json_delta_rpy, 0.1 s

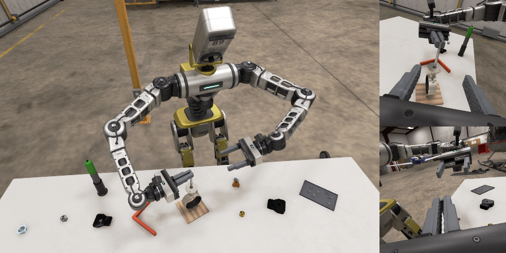R 448 -227 248, -20 98 1, 98 20 1, 6. L 448 -71 266, -9 -96 -27, -100 9 0, 70. Base. Camera 953 -376 944, -72 23 -65, 32 95 -3

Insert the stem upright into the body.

{"right": {"position": {"x": 0.6, "y": 0.3, "z": -9.9}, "grip": 0.00}}
